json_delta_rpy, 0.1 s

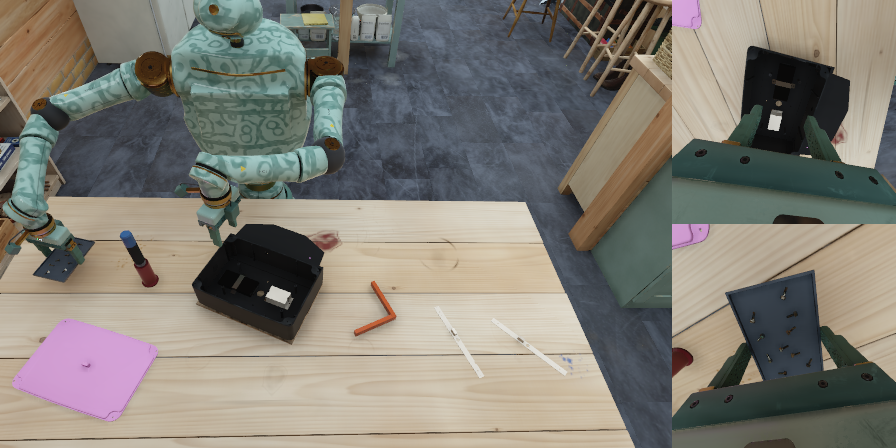R 447 -517 78, 0 0 -100, -25 -97 0, 96. L 505 -17 260, -1 -2 -100, -91 41 0, 60. Base. Camera 1183 207 1083, -65 5 -76, 3 100 4

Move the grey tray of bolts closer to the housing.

{"right": {"position": {"x": -0.2, "y": -0.1, "z": 18.4}, "grip": 0.78}}
